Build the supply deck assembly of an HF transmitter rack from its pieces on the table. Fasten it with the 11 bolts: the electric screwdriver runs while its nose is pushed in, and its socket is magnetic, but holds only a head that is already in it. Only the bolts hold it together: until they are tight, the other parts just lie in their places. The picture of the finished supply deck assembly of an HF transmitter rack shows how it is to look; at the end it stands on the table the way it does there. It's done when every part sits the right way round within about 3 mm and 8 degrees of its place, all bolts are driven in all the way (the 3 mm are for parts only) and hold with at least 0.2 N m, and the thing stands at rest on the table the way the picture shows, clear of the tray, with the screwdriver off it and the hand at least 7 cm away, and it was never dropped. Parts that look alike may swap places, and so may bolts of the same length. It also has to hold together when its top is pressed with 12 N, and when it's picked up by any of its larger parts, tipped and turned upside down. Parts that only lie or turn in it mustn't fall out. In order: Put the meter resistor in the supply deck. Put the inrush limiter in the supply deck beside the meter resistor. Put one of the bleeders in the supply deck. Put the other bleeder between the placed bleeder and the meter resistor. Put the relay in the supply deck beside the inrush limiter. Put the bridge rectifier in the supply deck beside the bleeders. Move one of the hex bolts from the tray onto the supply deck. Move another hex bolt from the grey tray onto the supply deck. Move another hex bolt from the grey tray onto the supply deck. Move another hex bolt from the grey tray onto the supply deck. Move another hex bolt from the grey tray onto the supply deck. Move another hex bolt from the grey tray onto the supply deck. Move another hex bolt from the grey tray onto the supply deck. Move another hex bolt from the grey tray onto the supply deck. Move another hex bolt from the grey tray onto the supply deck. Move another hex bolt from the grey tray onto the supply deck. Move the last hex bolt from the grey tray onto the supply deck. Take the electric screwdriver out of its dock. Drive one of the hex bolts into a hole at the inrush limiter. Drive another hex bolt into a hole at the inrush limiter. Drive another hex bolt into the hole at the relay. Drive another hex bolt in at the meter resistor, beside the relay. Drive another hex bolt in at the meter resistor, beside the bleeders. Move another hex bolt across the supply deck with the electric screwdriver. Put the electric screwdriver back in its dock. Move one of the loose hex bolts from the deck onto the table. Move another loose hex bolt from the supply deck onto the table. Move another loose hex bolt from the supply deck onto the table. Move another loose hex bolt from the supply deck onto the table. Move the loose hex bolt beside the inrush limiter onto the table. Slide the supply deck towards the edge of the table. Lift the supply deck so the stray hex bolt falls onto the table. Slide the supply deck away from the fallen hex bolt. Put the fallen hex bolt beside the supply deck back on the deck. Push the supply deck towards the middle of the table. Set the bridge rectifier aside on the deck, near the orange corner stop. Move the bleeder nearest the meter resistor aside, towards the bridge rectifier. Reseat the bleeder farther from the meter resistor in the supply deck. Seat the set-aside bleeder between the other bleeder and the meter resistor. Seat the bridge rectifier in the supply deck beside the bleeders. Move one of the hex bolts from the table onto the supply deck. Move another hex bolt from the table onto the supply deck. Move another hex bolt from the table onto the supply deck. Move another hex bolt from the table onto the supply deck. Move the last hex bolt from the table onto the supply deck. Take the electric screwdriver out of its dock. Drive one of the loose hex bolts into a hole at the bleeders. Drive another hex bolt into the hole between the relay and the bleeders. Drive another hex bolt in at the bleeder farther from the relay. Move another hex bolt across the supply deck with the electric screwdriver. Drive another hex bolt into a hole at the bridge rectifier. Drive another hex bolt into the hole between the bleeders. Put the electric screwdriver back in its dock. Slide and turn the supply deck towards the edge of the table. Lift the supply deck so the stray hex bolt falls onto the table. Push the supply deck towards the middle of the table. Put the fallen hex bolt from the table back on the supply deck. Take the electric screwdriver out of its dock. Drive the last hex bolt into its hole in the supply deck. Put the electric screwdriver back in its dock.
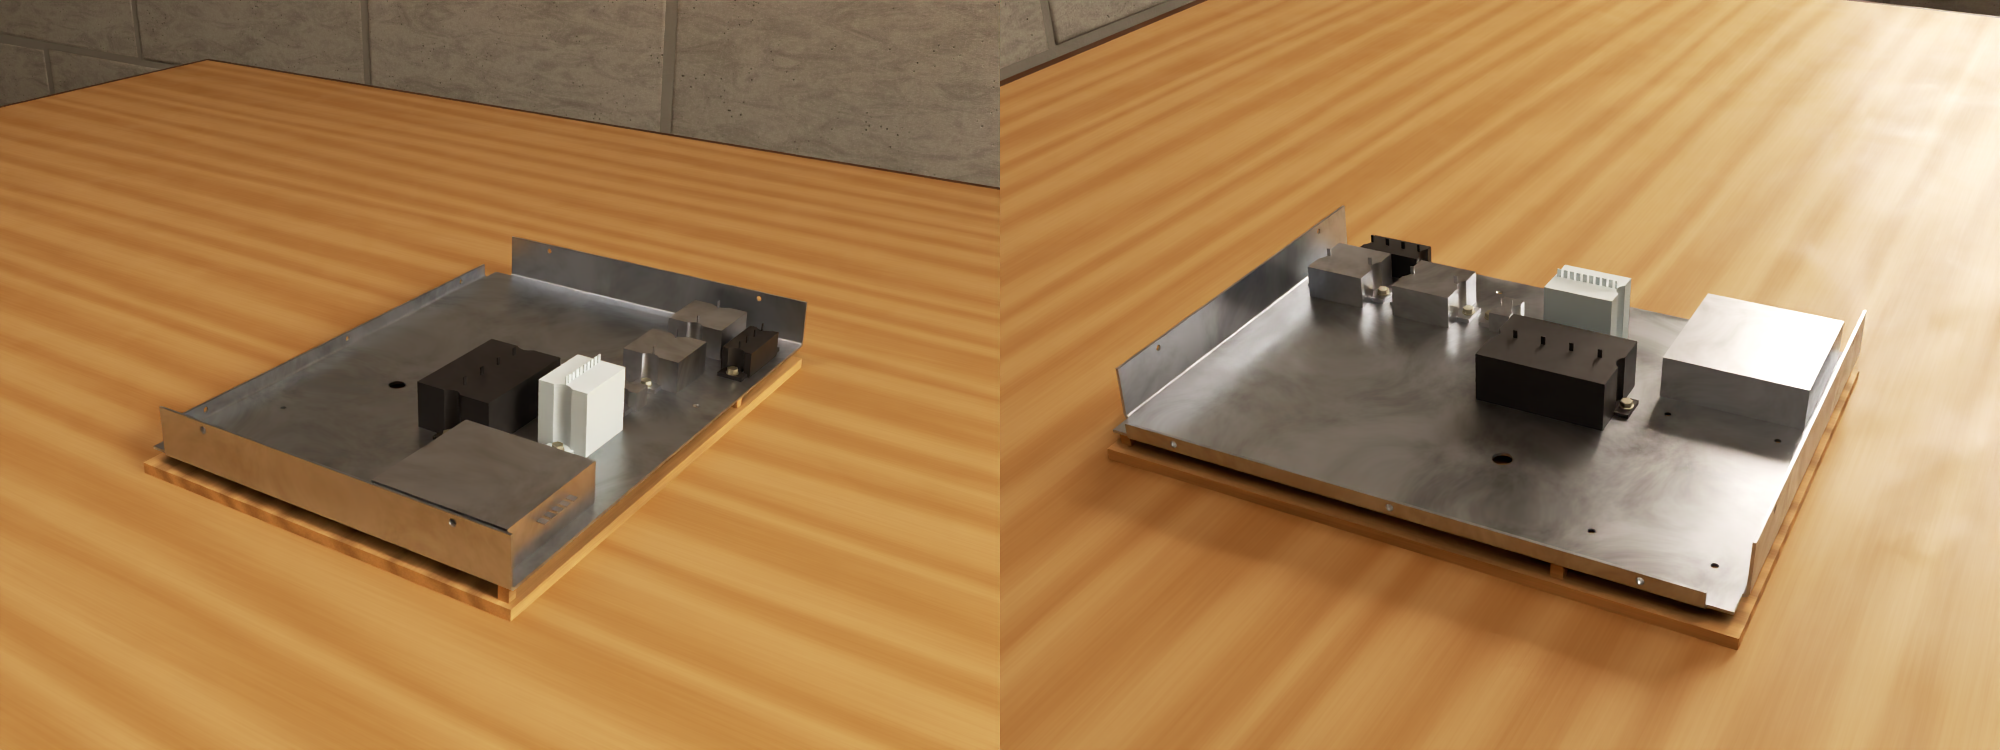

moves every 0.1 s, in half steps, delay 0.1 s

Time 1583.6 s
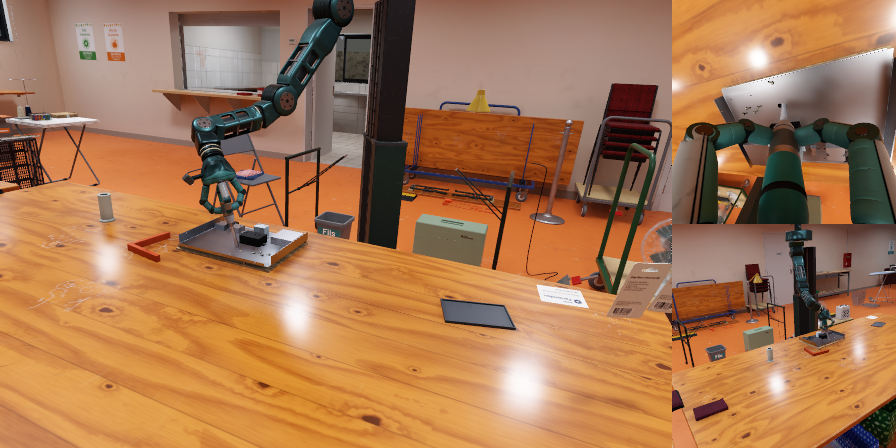C520 R431597526525596490465518592024t500479635i518510634m484509634e458523588

R503502500i486485485m508497497
Ri486485485m508497497
Ri486485485m508497497
Ri486485485m508497497
Ri486485485m508497497
Ri486485485m508497497
Ri486485485m508497497
Ri486484485m508497497
Ri486484485m508497497
Ri486484485m508497497
Ri486484485m507497497
Ri486484485m507497497
Ri486484485m507497497
Ri486484485m507497497
Ri486484485m507497497
Ri486484485m507497497
Ri486484485m507497497
Ri486484485m507497497
Ri486484485m507497497
Ri486484485m507497497
R498500501i486484485m507497497
R497502500i486484485m507497497
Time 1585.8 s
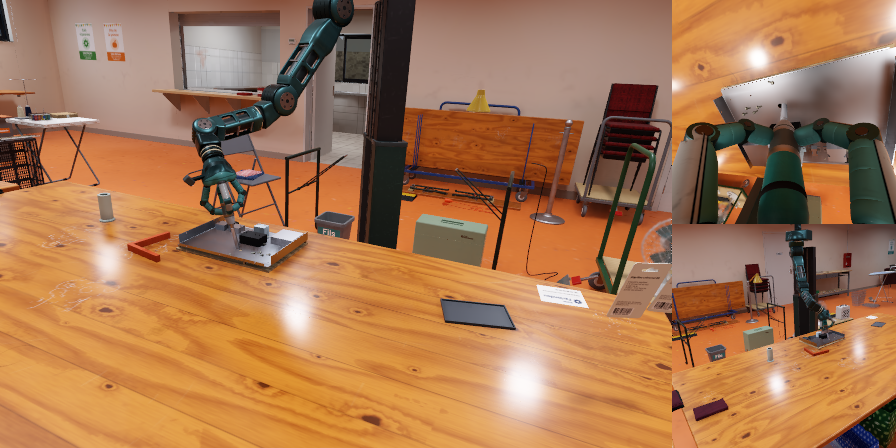C520 R432597526525596490465518592024t500479635i518510634m484509634e458523588

R497500500i486484485m507497497
Ri486484485m507497497
Ri486484485m507497497
Ri486484485m507497497
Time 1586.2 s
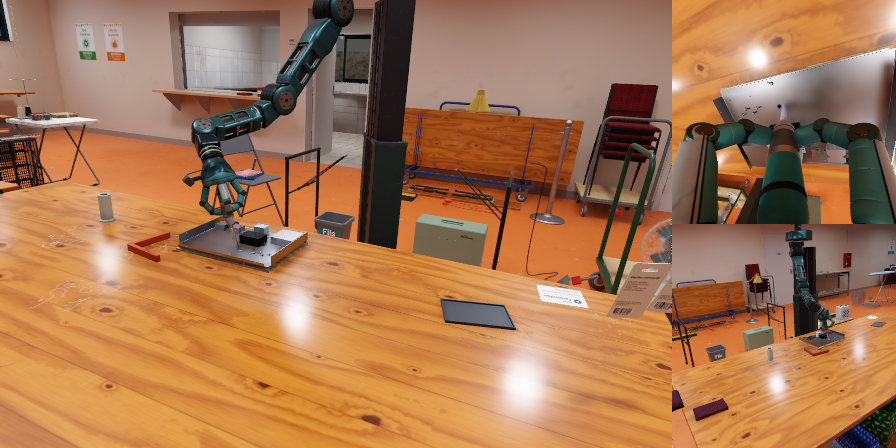C520 R431598526525596490465518592024t500479635i518510634m484510634e458523587

Rt500515488i486484485m507497498
Ri486484485m507497498
Ri486484485m507497497
Ri486484485m507497497
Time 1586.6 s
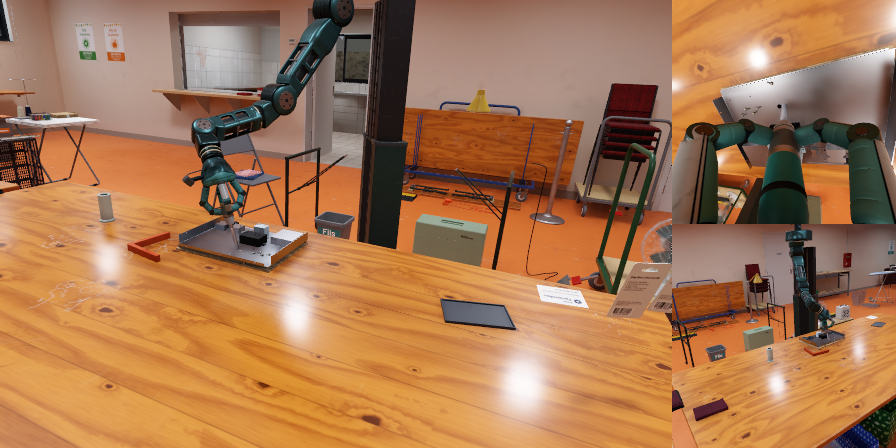C520 R431598526525596490465518592024t500479635i518510634m484510634e458523587

Ri486484485m507497497
Ri486484485m507497497
Ri486484485m507497497
Ri486484485m507497497
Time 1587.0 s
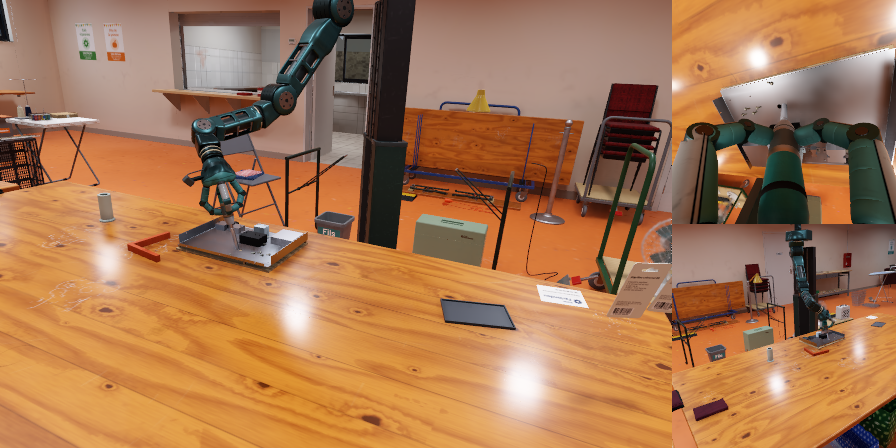C520 R431598526525596490465518592024t500479635i518510634m484510634e458523587

Ri486484485m507497497
Ri486484485m507497498
Ri486484485m507497498
Ri486484485m507497498
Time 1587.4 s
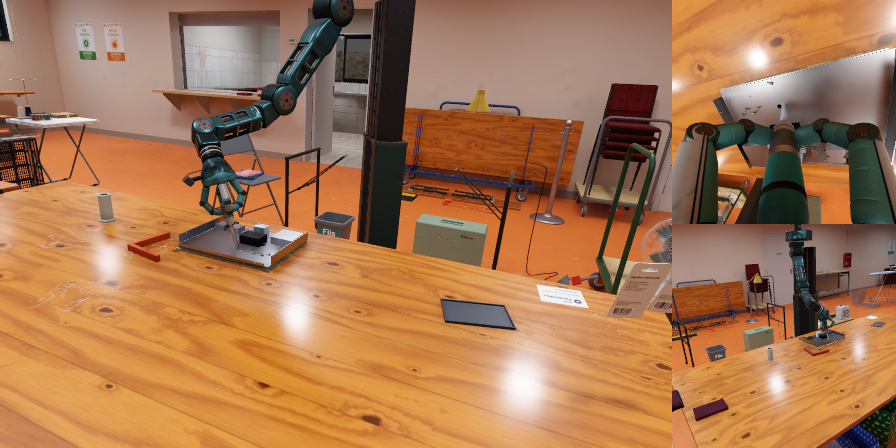C520 R431598526525596490465518592024t500479635i518510634m484510634e458523587

Ri486484485m507497497
Ri486484485m507497497
Ri486484485m507497497
Ri486484485m507497498
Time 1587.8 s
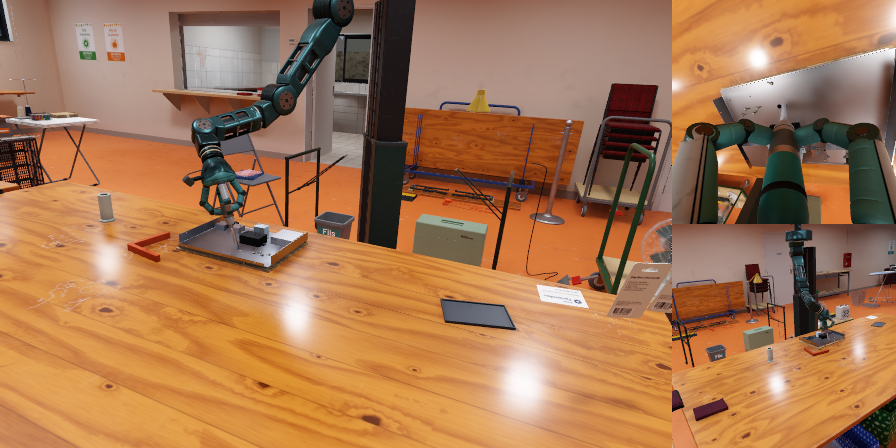C520 R431598526525596490465518592024t500479635i518510634m484510634e458523587

R500500500i486484485m507497498
Ri486484485m507497498
Ri486484485m507497497
Ri486484485m507497497
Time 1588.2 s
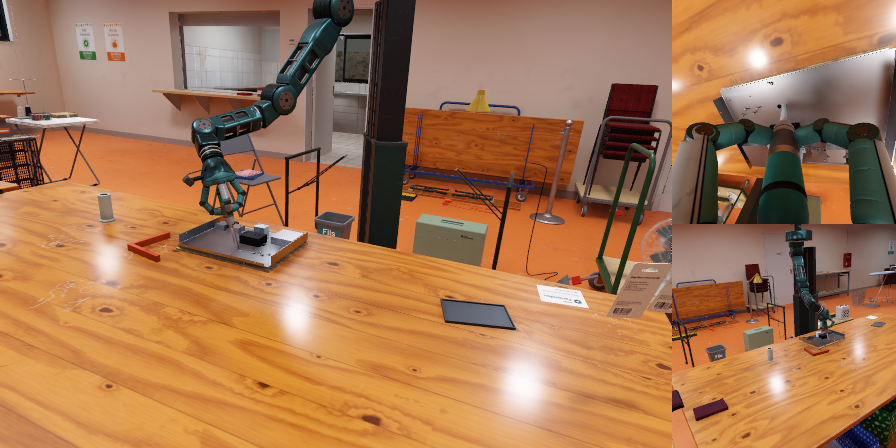C520 R431598526525596490465518592024t500479635i518510634m483510634e458523587

Ri486484485m507497497
Ri486484485m507497498
Ri486484485m507497498
Ri486484485m507497498
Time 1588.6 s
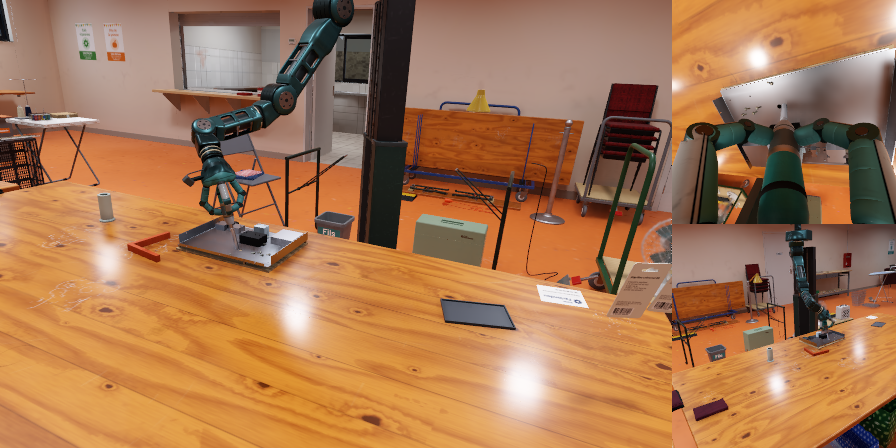C520 R431598526525596490465518592024t500479635i518510634m484510634e458522587

Ri486484485m507497498
Ri486484485m507497497
Ri486484485m507497497
Ri486484485m507497498
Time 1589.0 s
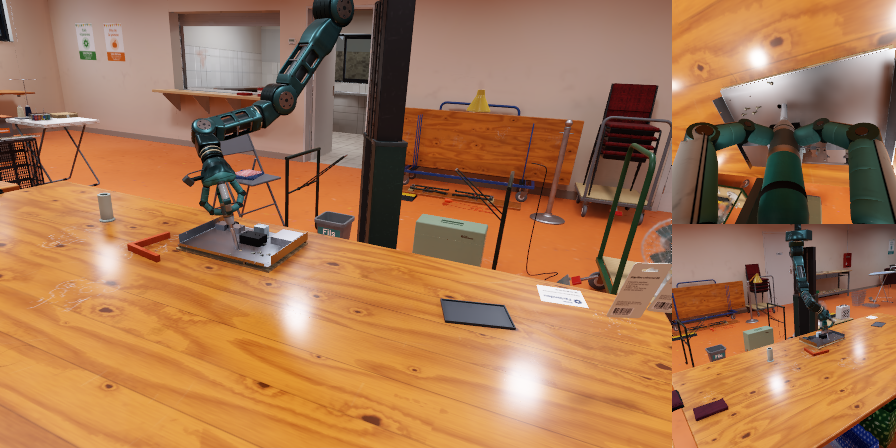C520 R431598526525596490465518592024t500479635i518510634m483510634e458522587

Ri486484485m507497498
Ri486484485m507497498
Ri486484485m507497498
Ri486484485m507497498
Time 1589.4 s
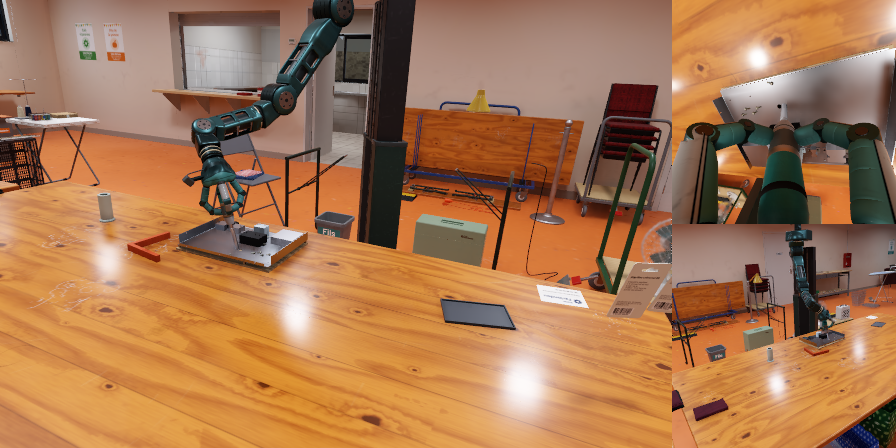C520 R431598526525596490465518592024t500479635i518510634m483510634e458523587

Ri486484485m507497498
Ri486484485m507497498
Ri486484485m507497498
Ri486484485m507497498
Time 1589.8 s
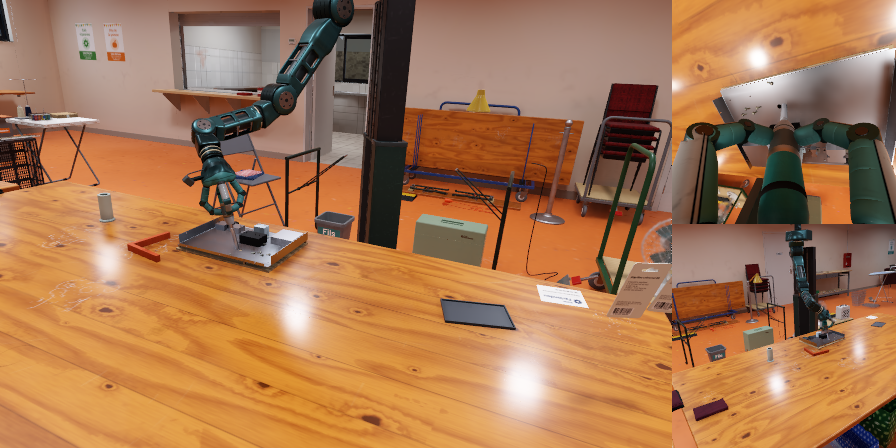C520 R431598526525596490465518592024t500479635i518510634m483510634e458523587

Ri486484485m507497498
R500498500i486484485m507497498
R503496500i486484485m507497498
R506494498i486484485m507497497
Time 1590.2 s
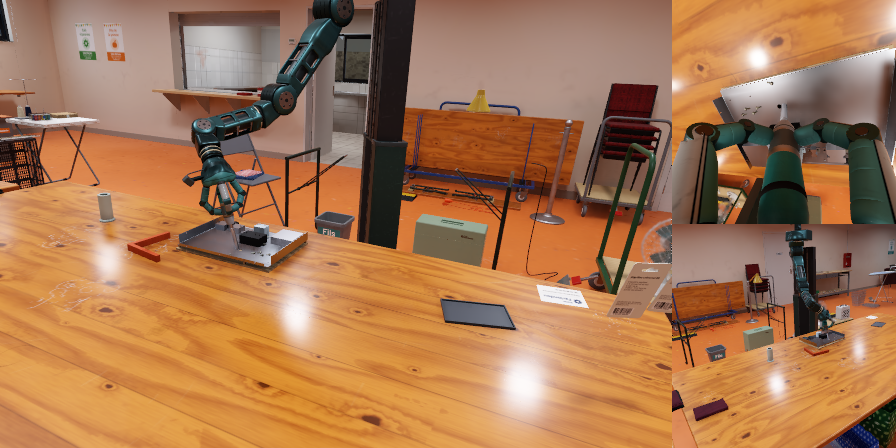C520 R431598526525596490465518592024t500479635i518510634m484510634e458523587

R507496496i486484485m507497497
R507496496i486484485m507497498
R506498498i486484485m507497498
R504498499i486484485m507497498
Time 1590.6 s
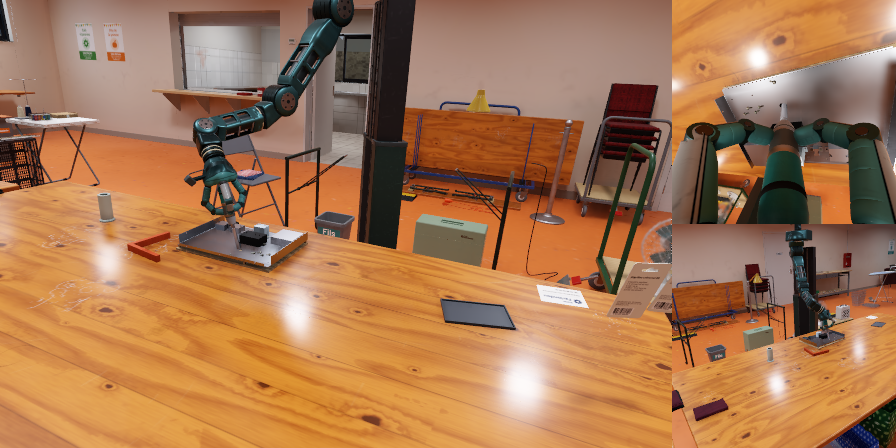C520 R433597525525596490465518592024t500479635i518510634m484510634e459523588

R506500501i486484485m507497497
R506500501i486483485m507497497
R506500501i486483485m507497498
R504498499i486483485m507497498
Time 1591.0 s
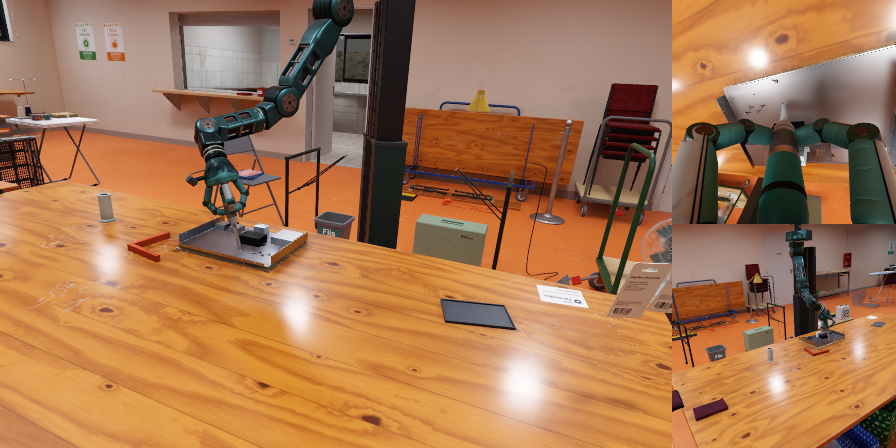C520 R434598525525596490465518592024t500479635i518510634m484510634e460524588

R504498499i486483485m507497498
R504498499i486483485m507497497
R503498497i486483485m507497497
R503498497i486483485m507497498
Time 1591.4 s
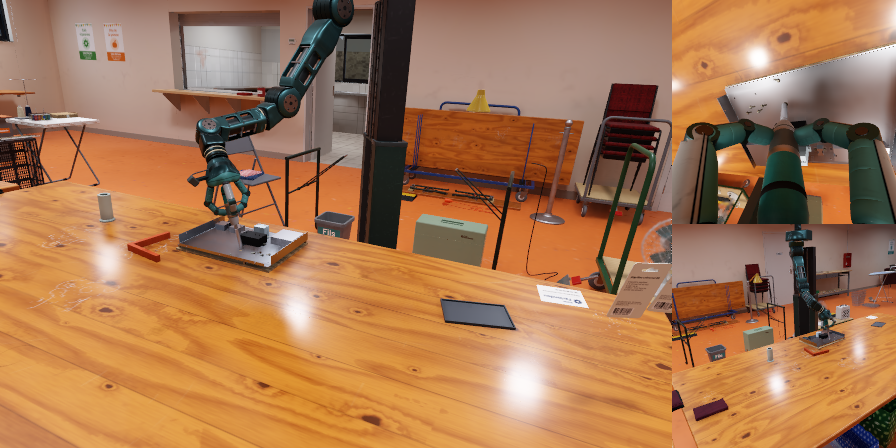C520 R435597525525596490465518592024t500479635i518510634m483510634e461525588

R502498499502508499500i486483485m507497498
R502498499507530496500i486483485m507497498
R500498500512550495500i486483485m507497497
R500496500513560494500i486483485m507497497
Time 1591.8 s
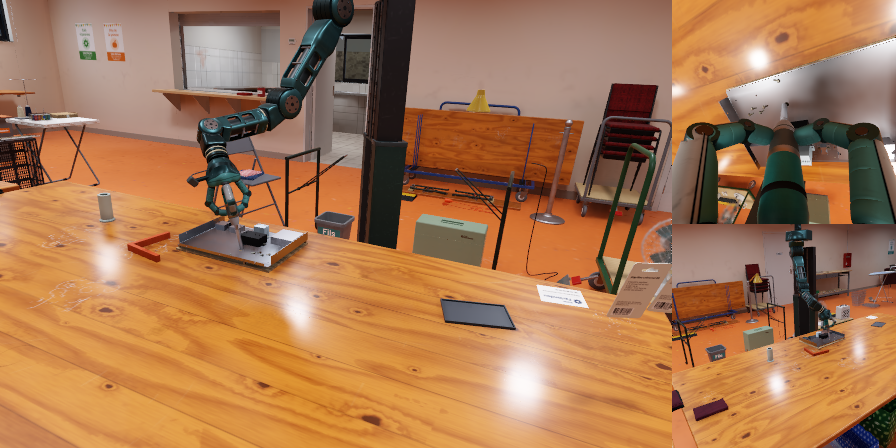C520 R435597524525596490474516595024t500479635i518510634m483510634e463526589

R502496499509542495500i486483485m507497497
R500498500498496501500i486483485m507497498
R498500501489458506500i486483485m507497498
R498500501485442507500i486483485m507497498
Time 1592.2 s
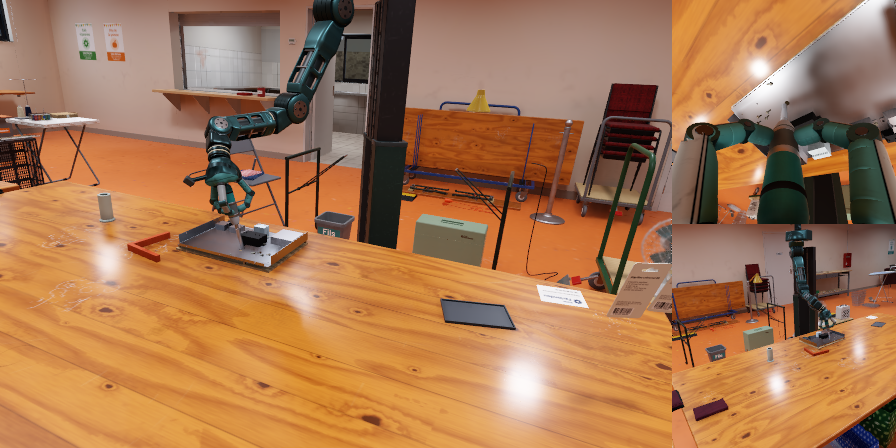C520 R435597524525596490498511599024t500479635i518510634m483510634e467529592

R504498499489448509500i486483485m507497497
R510494497499470514500i486483485m507497497
R518492493507492518500i486483485m507497497
R523494494509500521500i486483485m507497497
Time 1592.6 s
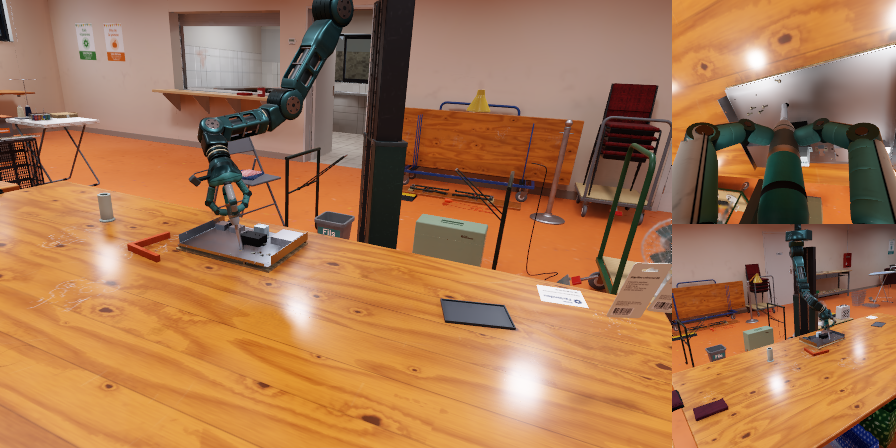C520 R436597524521597491464516592024t500479635i518510634m483510634e463526589

R522494492508500522500i486483485m507497497
R522496492509500524500i486483485m507497497
R516498492508500519500i486483485m507497497
R509500495i486483485m507497497
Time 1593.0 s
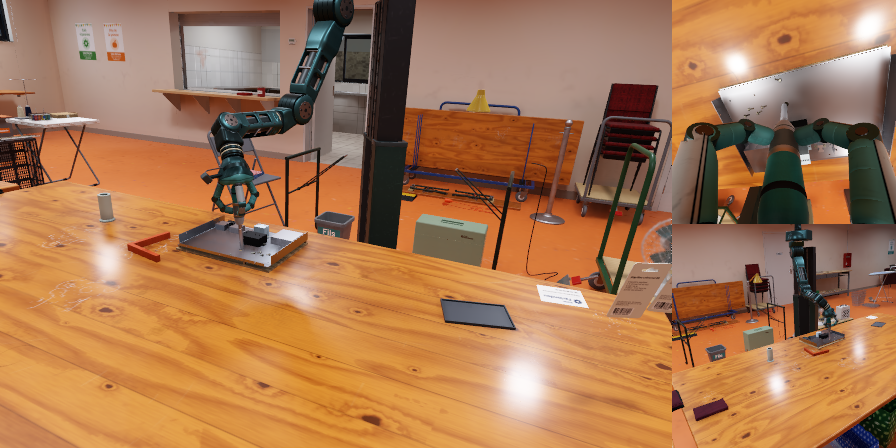C520 R440596523505600498462504593024t500479635i518510634m483510634e472530590

R502500499i486483485m507497497
Ri486483485m507497497
Ri486483485m507497497
Ri486483485m507497497
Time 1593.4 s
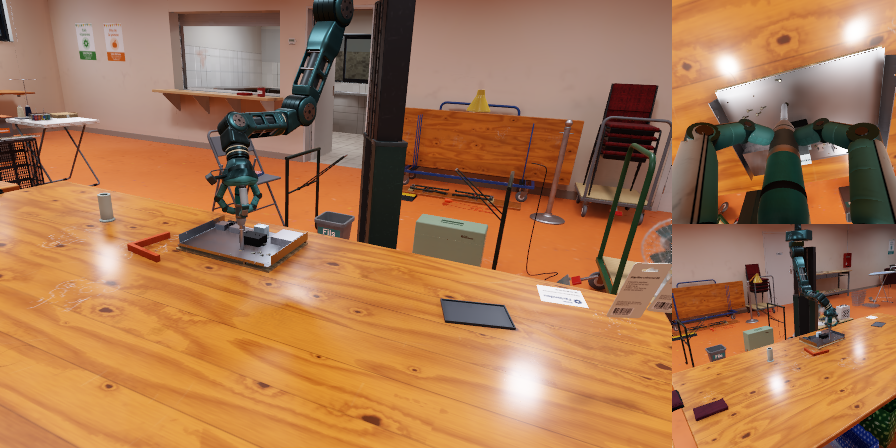C520 R441597522501600500462500593024t500479635i518510634m483510634e473530590

Ri486483485m507497497
Ri486483485m507497497
Ri486483485m507497497
Ri486483485m507497497
Ri486483485m507497497
R500496500i486483485m507497497
R497490500i486483485m507497497
R497480500i486483485m507497497
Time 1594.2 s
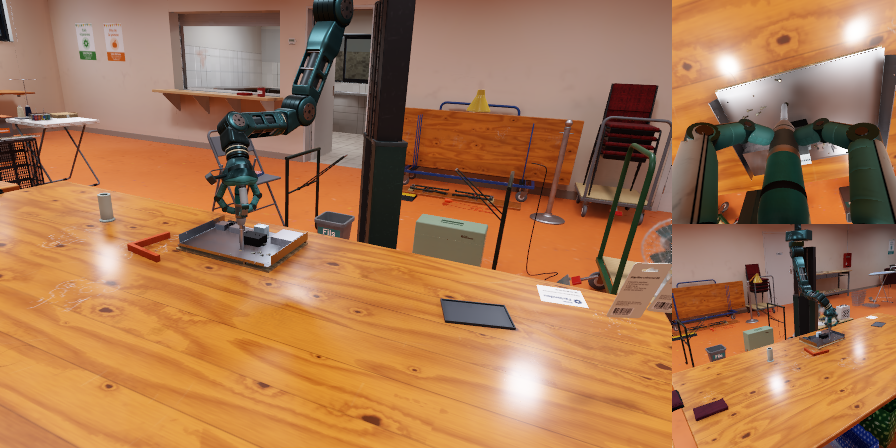C520 R441596522501600500462501593024t500479635i518510634m483510634e473530590

R497472503i486483485m507497497
R497466513i486483485m507497497
R495462528i486483485m507497497
R496464548i486483485m507497497
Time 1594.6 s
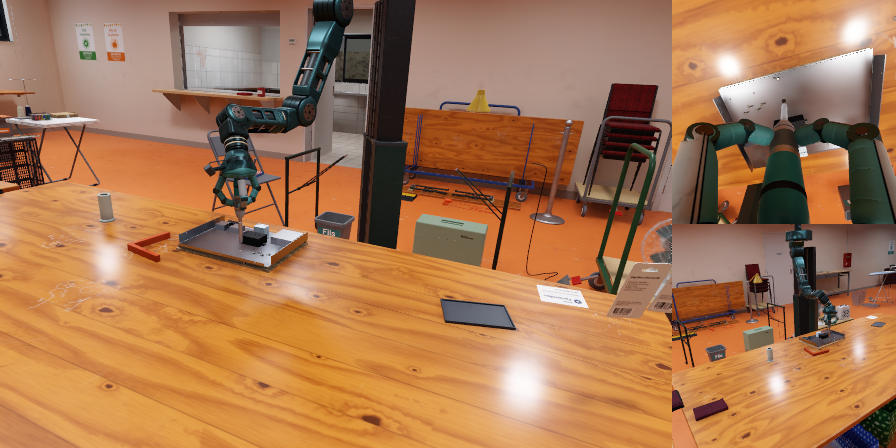C520 R440590524501600500462501593024t500479635i518510634m483510634e473531591

R494472570i486483485m507497497
R486482590i486483485m507497497
R481494599i486483485m507497497
R484506597i486483485m507497497
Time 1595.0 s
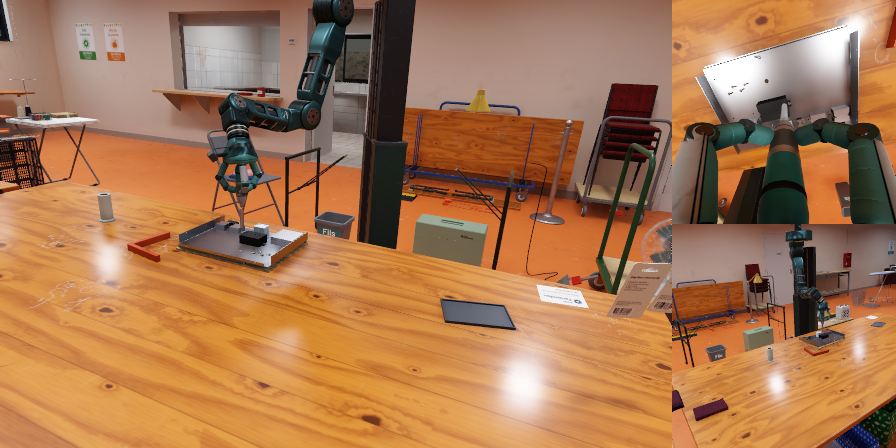C520 R438585539501600499462501593024t500479635i518510634m483510634e477535600

R488516583i486483485m507497497
R493520560i486483485m507497497
R496520539i486483485m507497497
R497516518i486483485m507497497
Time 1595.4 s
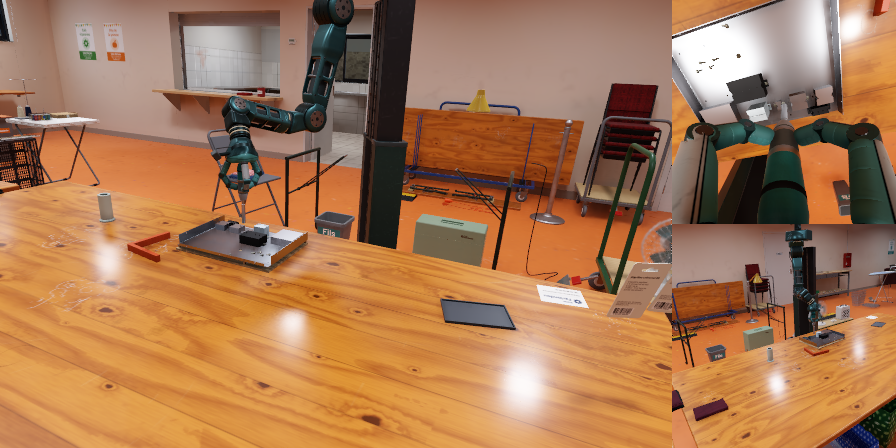C520 R435589555501600499462501593024t500479635i518510634m483510634e481537609

R499512506i486483485m507497497
Ri486483485m507497497
Ri486483485m507497497
Ri486483485m507497497
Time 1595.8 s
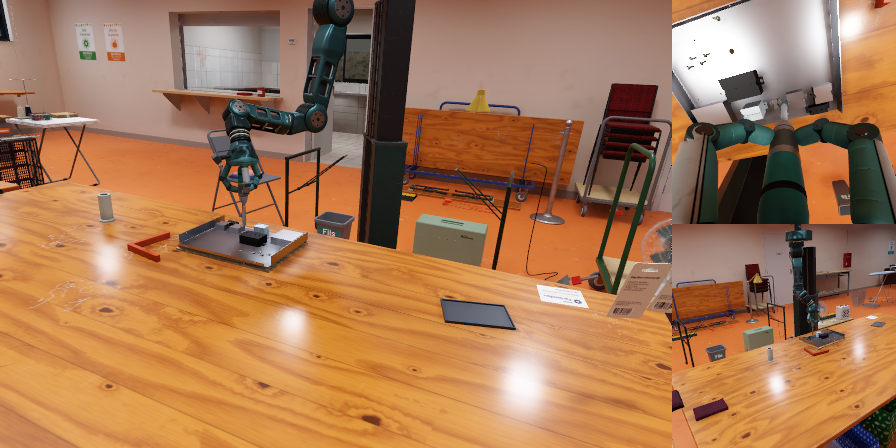C520 R435591556501600500462501593024t500479635i518510634m483510634e482538610

Ri486483485m507497497
Ri486483485m507497497
Ri486483485m507497497
Ri486483485m507497497
Ri486483485m507497497
Ri486483485m507497497
Ri486483485m507497497
Ri486483485m507497497
Ri486483485m507497497
Ri486483485m507497497
R500500500i486483485m507497497
R498502501i486483485m507497497
R497502500i486483485m507497496
R496506498i486483485m507497496
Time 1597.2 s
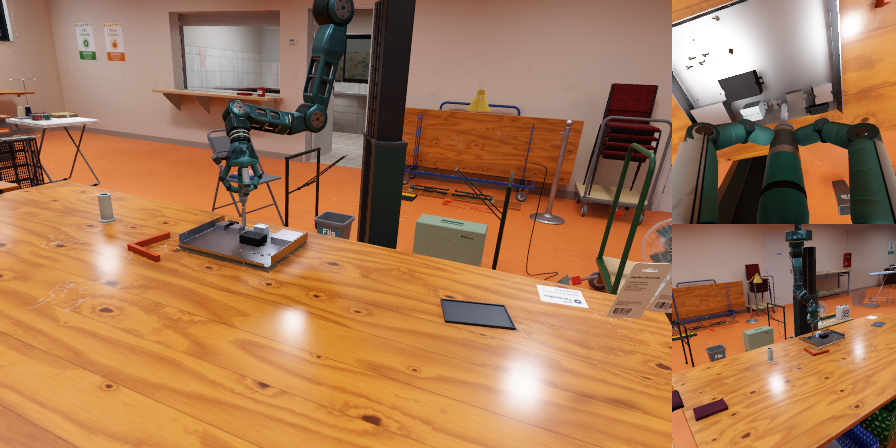C520 R435591556502600500462500593024t500479635i518510634m483510634e482537610

R496508498i486483485m507497497
R497510500i486483485m507497497
R499510498i486483485m507497497
R500506500i486483485m507497497
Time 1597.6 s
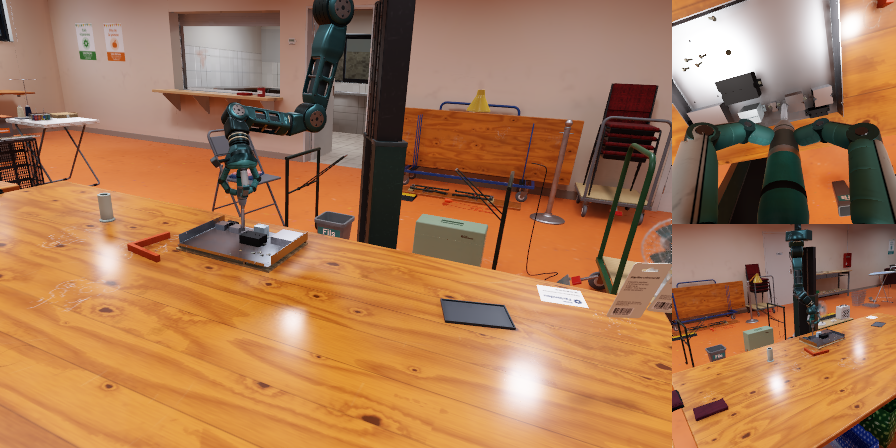C520 R434594556502600500462500593024t500479635i518510634m483510634e481537609

R500502500i486483485m507497497
Ri486483485m507497496
Ri486483485m507497496
Ri486483485m507497496
Ri486483485m507497497
Ri486483485m507497497
Ri486483485m507497497
Ri486483485m507497496
R500500500i486483485m507497496
R500502500i486483485m507497496
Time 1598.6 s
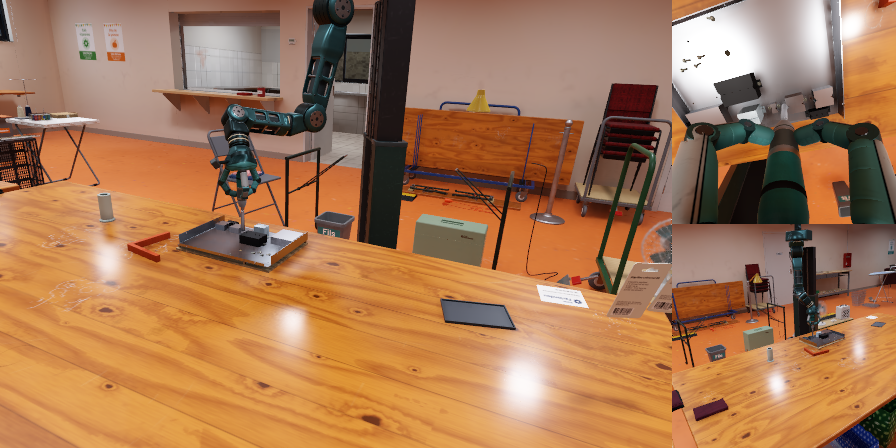C520 R434594556501600500462501593024t500479635i518510634m483510634e481537609

Ri486483485m507497497
Ri486483485m507497497
Ri486483485m507497497
Ri486483485m507497496
Ri486483485m507497496
Ri486483485m507497496
Ri486483485
Ri486483485m507497497
R500500500i486483485m507497497
Ri486483485m507497497
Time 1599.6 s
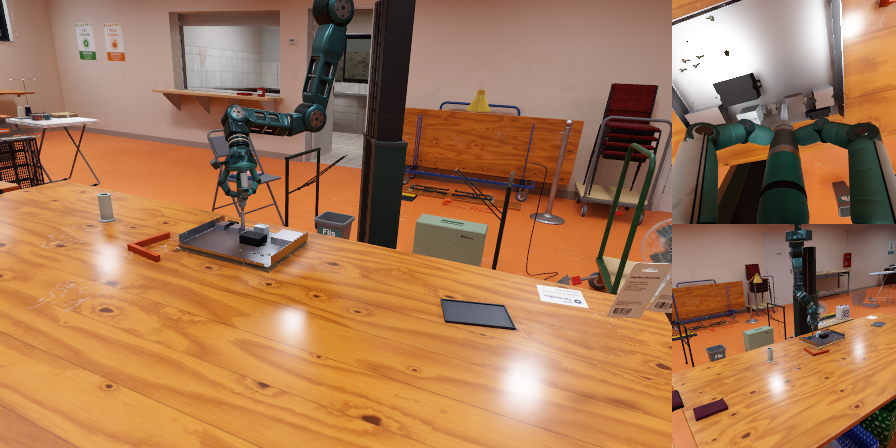C520 R434595556501600500462501593024t500479635i518510634m483510634e481537609

Ri486483485m507497496
Ri486483485m507497496
Ri486483485m507497496
Ri486483485m507497497
Ri486483485m507497497
Ri486483485m507497497
R500500500i486483485m507497497
Ri486483485m507497497
R500500500i486483485m507497496
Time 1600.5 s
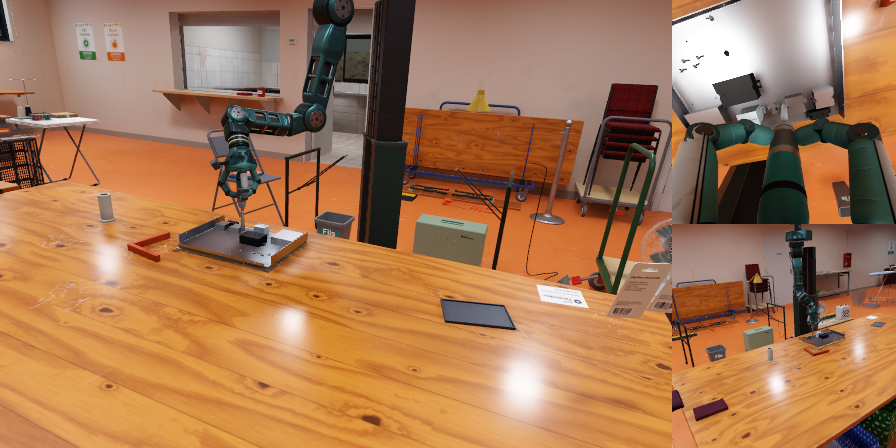C520 R434595556501600500462500593024t500479635i518510634m483510634e481537609

Ri486483485m507497496
Ri486483485m507497497
Ri486483485m507497497
Ri486483485m507497497
Ri486483485m507497497
Ri486483485
Ri486483485
Ri486483485
Ri486483485
Ri486483485
R501496502i486483485
Ri486483485
R503496500i486483485
R502498499i486483485m507497496
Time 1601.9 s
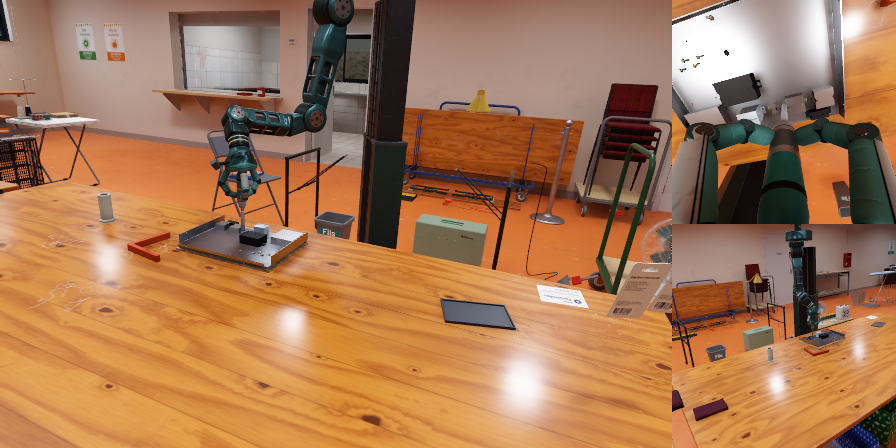C520 R434595556501600500462501593024t500479635i518510634m483510634e481537609

R498500501i486483485m507497496
R495500504i486483485m507497496
R494498502i486483485
R495498497i486483485
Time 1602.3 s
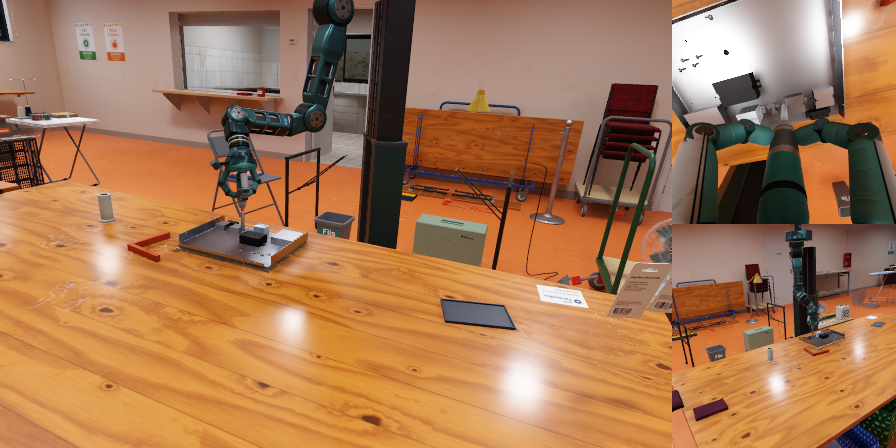C520 R434595556501600500462500593024t500479635i518510634m483510634e481537609

R499498496i486483485
R503498497i486483485m507497497
R501498502t501514489i486483485m507497497
R499498506i486483485m507497497
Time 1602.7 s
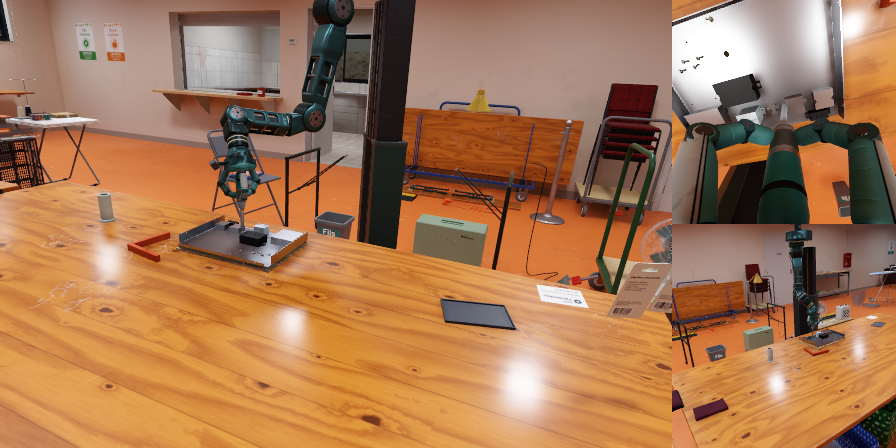C520 R434595556502600500462501593024t500479635i518510634m483510634e481537609

R497500503i486483485m507497496
R497500497i486483485m507497496
R499500496i486483485m507497496
R502502499i486483485m507497497
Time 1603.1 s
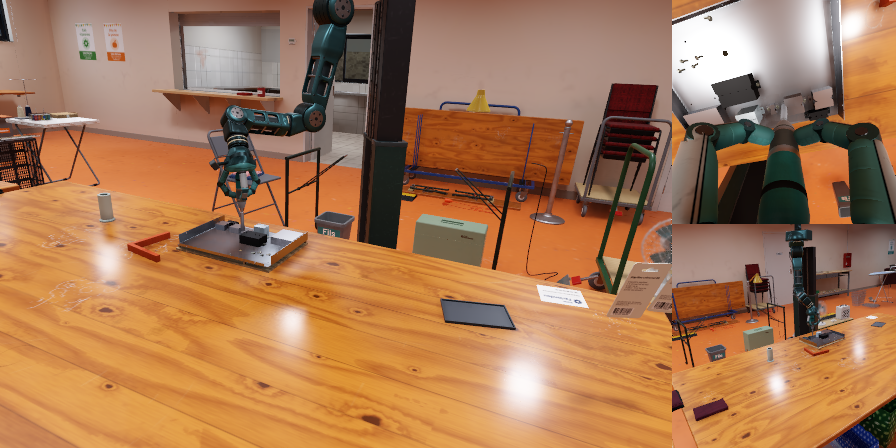C520 R434595556502600500462501593024t500479635i518510634m483510634e480537609

R501504502i486483485m507497497
R500504503i486483485m507497497
R500504503i486483485m507497496
R498504501i486483485m507497496
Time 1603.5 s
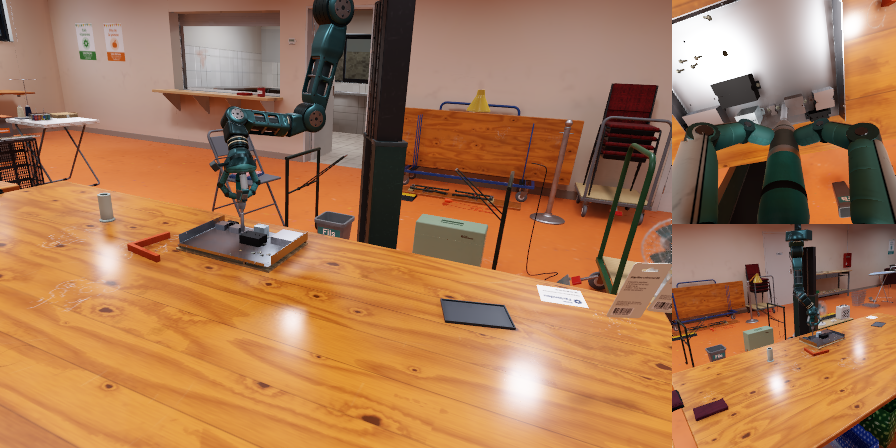C520 R434596556502600500462501593024t500479635i518510634m483510634e481537609

Ri486483485m507497496
R497500500i486483485m507497497
R497500497i486483485m507497497
R499500496i486483485m507497497
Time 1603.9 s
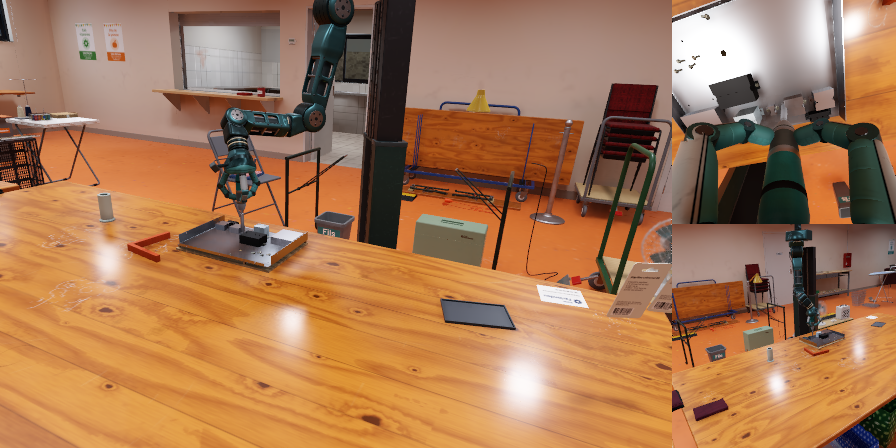C520 R434597556502600500462501593024t500479634i518510634m483510634e480537609

R501500494i486483485m507497497
R500502497i486483485m507497497
R502502499i486483485m507497497
R501502502i486483485m507497497
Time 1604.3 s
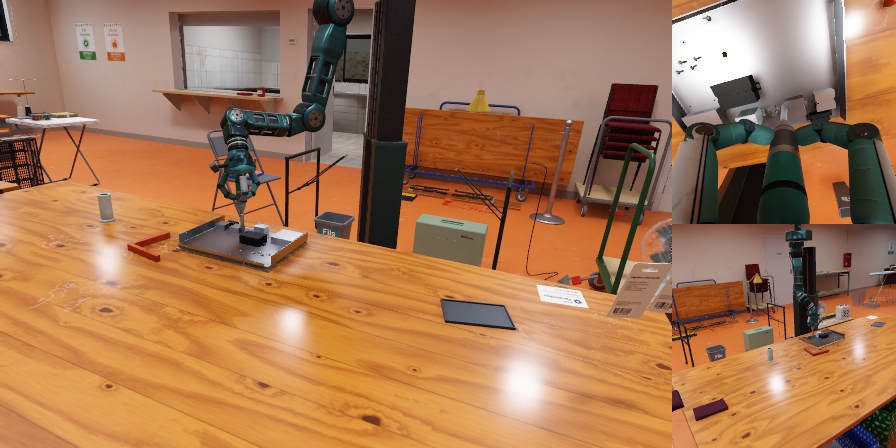C520 R434597555502600500462500593024t500479634i518510634m483510634e480537609

R501502504i486483485m507497496
R499502506i486483485m507497496
Ri486483485m507497496
R498502501i486483485m507497496
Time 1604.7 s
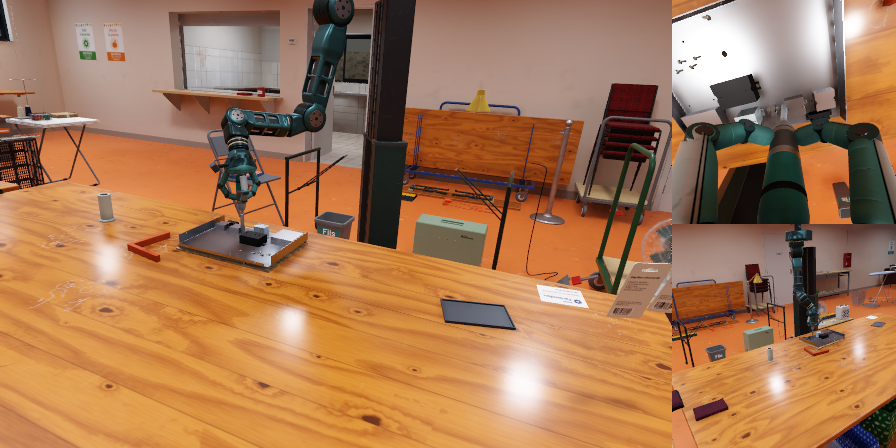C520 R434597556501600500462501593024t500479634i518510634m483510633e481537609

Ri486483485m507497496
R499502498i486483485m507497497
Ri486483485m507497497
Ri486483485m507497497
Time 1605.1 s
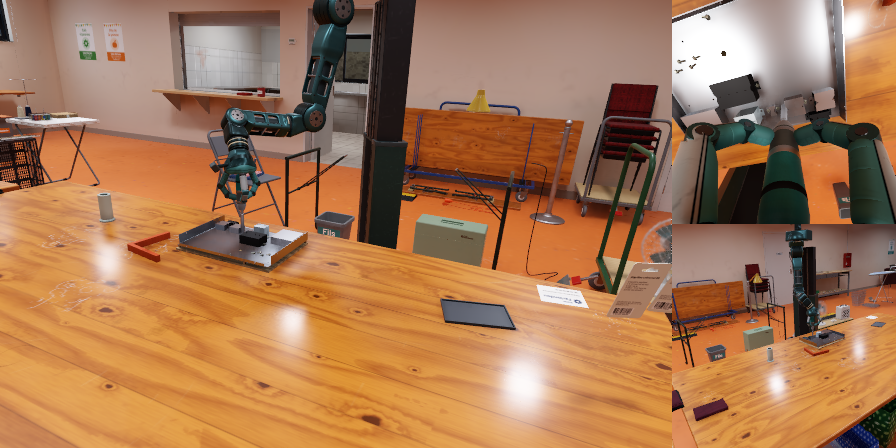C520 R434597556502600500462501593024t500479634i518510634m483510633e480537609

Ri486483485m507497497
Ri486483485m507497496
R500500500i486483485m507497496
R500496500i486483485m507497496
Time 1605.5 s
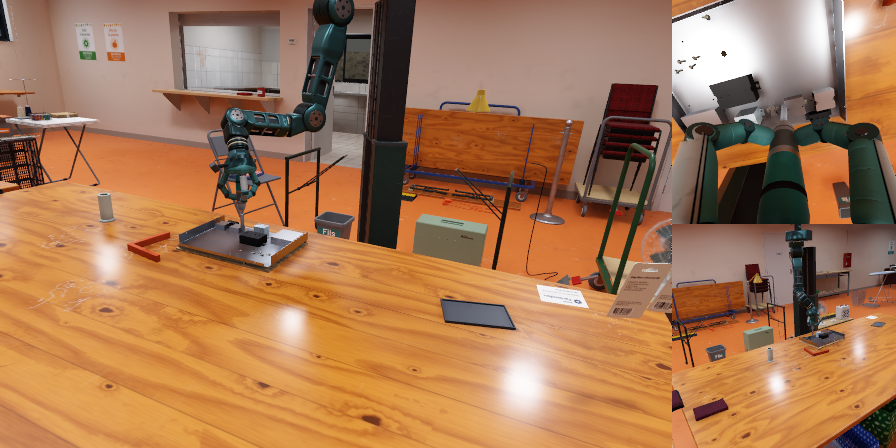C520 R434597556502600500462501593024t500479634i518510634m483510633e480537609

R500494500i486483485m507497497
R498492501i486483485m507497497
Ri486483485m507497496
R500496500i486483485m507497496
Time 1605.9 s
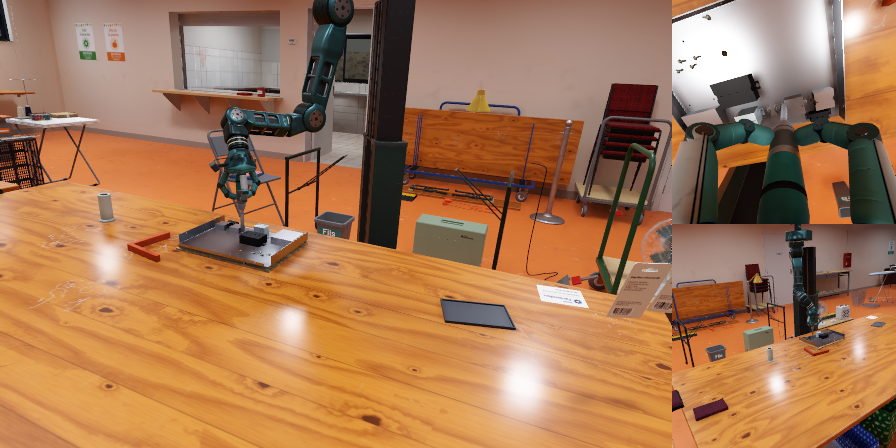C520 R434596556502600500462500593024t500479634i518510634m483510634e481537609

Ri486483485m507497496
Ri486483485m507497496
Ri486483485m507497496
Ri486483485m507497496
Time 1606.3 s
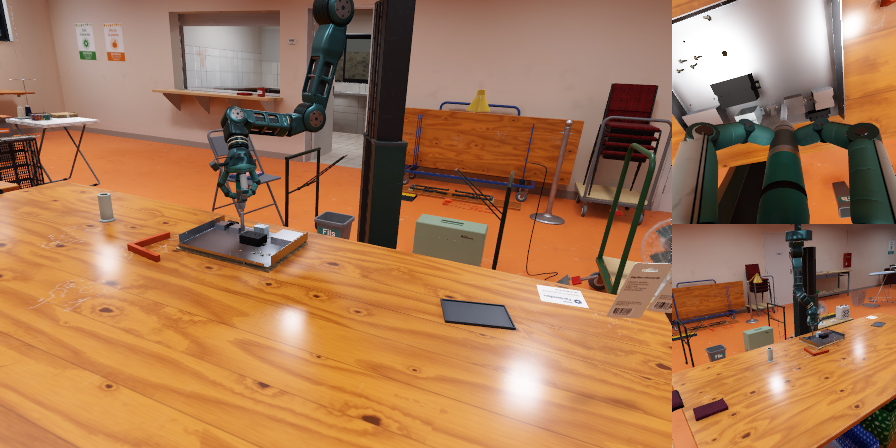C520 R434596556502600500462501593024t500479634i518510634m483510633e481537609

Ri486483485m507497496
R500500500501500502500i486483485m507497496
R502504499503500503500i486483485m507497496
R503506497501500504500i486483485m507497496
